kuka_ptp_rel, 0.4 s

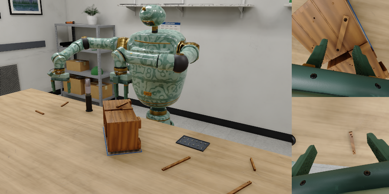R joints 115 84 -123 96 -115 87 -33, 413 -517 128, 0 1 -100, 35 -94 -1, 100. L joints 96 18 -85 92 126 -116 -69, 490 43 218, -1 0 -100, 2 100 0, 50. Torso joints 299. Base. Camera 1472 801 626, -81 -50 -32, -53 85 2

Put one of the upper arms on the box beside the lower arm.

R: PTP_REL {A1 -6.62, A2 -0.13, A3 -0.42, A4 -14.36, A5 8.21, A6 -8.50, A7 -11.85}
